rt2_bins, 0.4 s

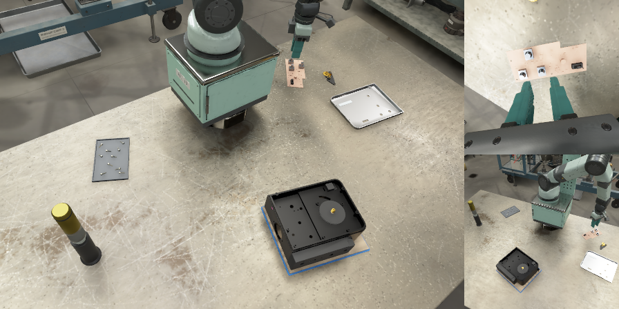R -24 338 85, 1 0 -100, 80 -60 0, 28. Camera 662 -489 829, -46 40 -80, 57 82 8

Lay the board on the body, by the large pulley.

0 127 128 121 128 128 128 180
